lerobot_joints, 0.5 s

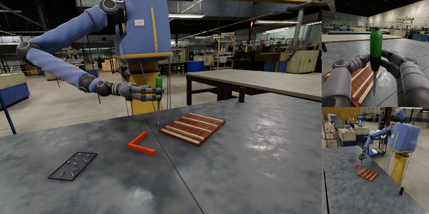R joints 35 60 -74 111 9 14 143, 716 -113 226, 51 86 -7, 86 -51 -1, 21, tips 0 -22 176, 15 21 178, -15 22 177. Torso joints 842. Base. Camera 1343 -292 374, -91 27 -31, 30 95 -6
{"j1.pos": 35.4, "j2.pos": 59.6, "j3.pos": -74.1, "j4.pos": 110.6, "j5.pos": 9.1, "j6.pos": 13.5, "j7.pos": 143.1, "grip.pos": 14, "thumb_x.pos": 0.0, "thumb_y.pos": -22.2, "thumb_z.pos": 176.1, "index_x.pos": 15.2, "index_y.pos": 21.3, "index_z.pos": 178.0, "middle_x.pos": -15.2, "middle_y.pos": 22.1, "middle_z.pos": 177.4, "t1.pos": 842.2, "forward.pos": 0.0, "left.pos": 0.0, "turn_left.pos": 0.0}

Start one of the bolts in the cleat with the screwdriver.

{"j1.pos": 32.1, "j2.pos": 55.0, "j3.pos": -75.9, "j4.pos": 107.2, "j5.pos": 13.9, "j6.pos": 17.5, "j7.pos": 140.4, "grip.pos": 4, "thumb_x.pos": 0.0, "thumb_y.pos": 3.4, "thumb_z.pos": 164.9, "index_x.pos": 15.2, "index_y.pos": 1.0, "index_z.pos": 170.9, "middle_x.pos": -15.2, "middle_y.pos": 3.4, "middle_z.pos": 170.4, "t1.pos": 842.2, "forward.pos": 0.0, "left.pos": 0.0, "turn_left.pos": 0.0}
